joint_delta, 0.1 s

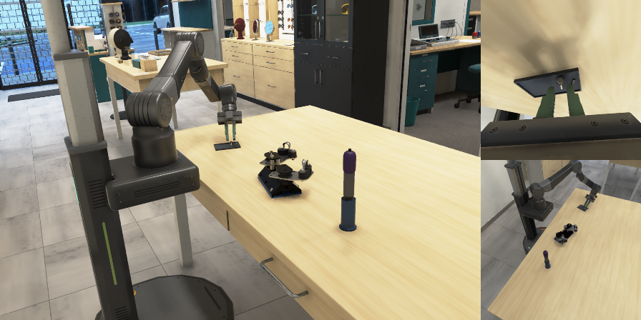R joints -49 74 53 -9 88 -12, 490 335 35, -26 -54 -80, 90 -44 0, 19. Torso joints 480. Base. Camera -254 -1373 619, 39 85 -35, 90 -44 -7

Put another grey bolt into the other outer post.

R501507499499495500500
